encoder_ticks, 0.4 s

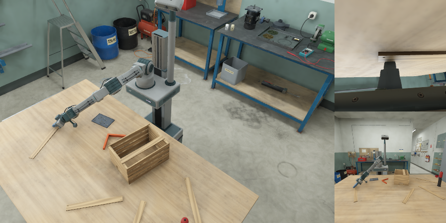R joints -14 78 -47 75 2 8 66, 756 -270 19, 43 -64 -64, 83 56 0, 0. Torso joints 505. Base. Camera 1237 1144 1351, -58 -45 -68, -63 78 2
1890,2931,1512,2897,2069,2140,2797,0,505,0,0,2048

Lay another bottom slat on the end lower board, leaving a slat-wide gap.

1890,2929,1517,2896,2069,2148,2795,0,505,0,0,2048
